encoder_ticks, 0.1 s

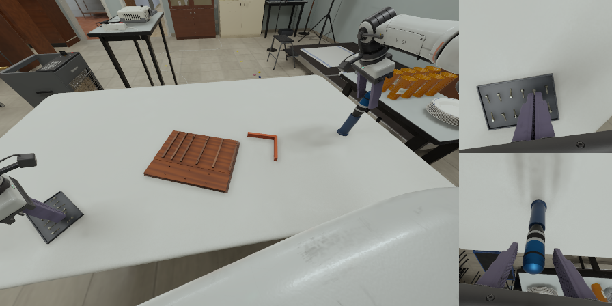R joints 110 59 -120 48 -104 90 -84, 467 -709 171, -15 -48 -86, 95 -31 1, 66. L joints 71 68 -77 96 82 -85 154, 454 403 25, 1 1 -100, -80 -60 -1, 2. Torso joints 288. Base. Head -20 50. Camera 142 -26 492, 60 -22 -77, -34 -94 0
3296,2714,683,2595,865,3072,1089,66,2850,2822,1167,3139,2978,1081,3801,2,288,0,0,2048,1821,2618

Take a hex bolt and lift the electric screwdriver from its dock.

3295,2714,683,2595,866,3070,1089,66,2850,2822,1167,3139,2978,1081,3801,0,288,0,0,2048,1821,2618
